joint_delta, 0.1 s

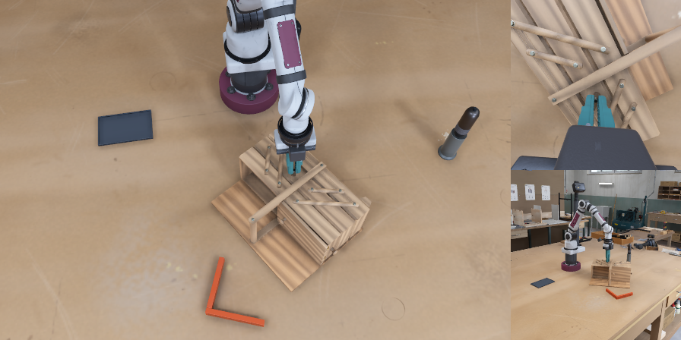R joints -9 20 114 -11 53 -7, 353 63 147, 0 4 -100, -2 -100 -4, 5. Camera 879 -82 1090, -49 5 -87, 13 99 -1

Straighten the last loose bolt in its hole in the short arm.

R490506495486503468495
